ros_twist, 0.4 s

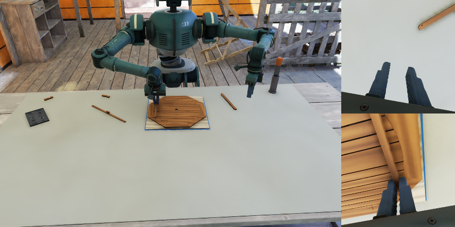R 358 -116 42, -31 2 -95, -4 -100 0, 6. L 478 359 143, -1 0 -100, -86 51 0, 28. Base. Camera 1610 -85 793, -83 3 -55, 5 100 -1

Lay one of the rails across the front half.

right_twist: {linear: {x: 0.002, y: 0.004, z: -0.018}, angular: {x: -0.02, y: 0.00, z: 0.00}}
right_gripper: {position: 0.000}
left_twist: {linear: {x: 0.000, y: 0.000, z: 0.000}, angular: {x: 0.00, y: 0.00, z: 0.00}}
left_gripper: {position: 0.028}
cmd_vel: {linear: {x: 0.000, y: 0.000}, angular: {z: 0.000}}
